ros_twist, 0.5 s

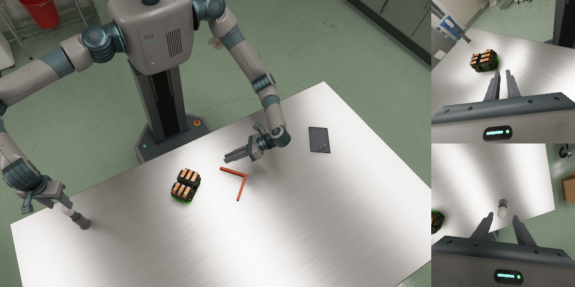R 488 -600 244, -1 1 -100, -50 -87 0, 56. L 546 67 97, -32 -76 -57, -73 58 -36, 17. Base. Camera 1089 -296 1293, -46 25 -85, 48 88 0

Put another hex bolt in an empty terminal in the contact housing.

right_twist: {linear: {x: 0.000, y: 0.000, z: 0.000}, angular: {x: 0.00, y: 0.00, z: 0.00}}
right_gripper: {position: 0.056}
left_twist: {linear: {x: 0.056, y: 0.225, z: -0.018}, angular: {x: 0.24, y: -0.55, z: -0.38}}
left_gripper: {position: 0.016}
cmd_vel: {linear: {x: 0.000, y: 0.000}, angular: {z: 0.000}}
